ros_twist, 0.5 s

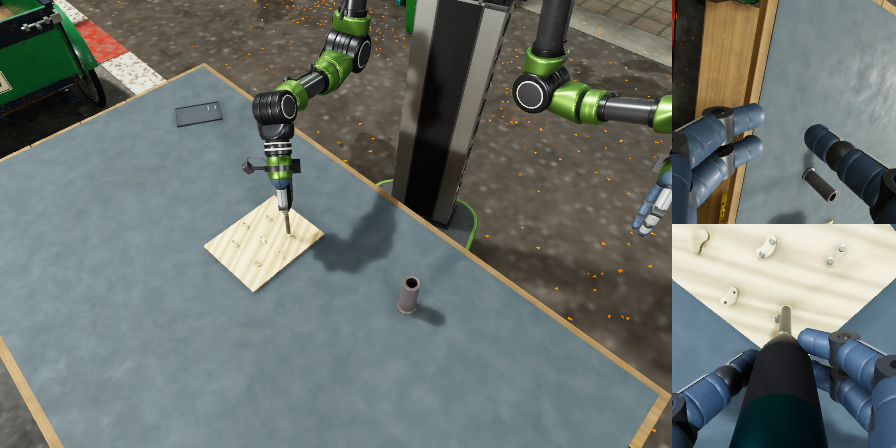R 572 -196 134, 2 2 -100, -87 -50 -3, 21, tips 0 -21 145, 12 17 146, -12 18 146. L 401 542 257, 54 -8 -84, 82 -15 55, 26, tips 0 22 146, 12 -21 147, -12 -21 147. Base. Camera 1194 251 992, -56 -28 -78, -44 90 0

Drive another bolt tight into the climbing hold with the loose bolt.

right_twist: {linear: {x: 0.002, y: 0.001, z: -0.002}, angular: {x: 0.00, y: 0.00, z: 0.00}}
right_gripper: {position: 0.007}
right_thumb: {thumb_x: 0.000, thumb_y: 0.000, thumb_z: 0.000}
right_index: {index_x: 0.000, index_y: 0.000, index_z: 0.000}
right_middle: {middle_x: 0.000, middle_y: 0.000, middle_z: 0.000}
left_twist: {linear: {x: 0.000, y: 0.000, z: 0.000}, angular: {x: 0.00, y: 0.00, z: 0.00}}
left_gripper: {position: 0.026}
left_thumb: {thumb_x: 0.000, thumb_y: 0.000, thumb_z: 0.000}
left_index: {index_x: 0.000, index_y: 0.000, index_z: 0.000}
left_middle: {middle_x: 0.000, middle_y: 0.000, middle_z: 0.000}
cmd_vel: {linear: {x: 0.000, y: 0.000}, angular: {z: 0.000}}
